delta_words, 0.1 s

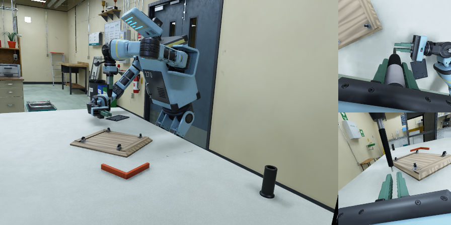R -349 341 1465, 69 4 -73, -73 -1 -69, 12. L -342 168 1458, 1 100 0, -54 0 84, 31. Base. Camera 419, 1 20 98, 100 -6 0

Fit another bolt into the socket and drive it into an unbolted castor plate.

R right 0 L up 7 close 31 B500500500
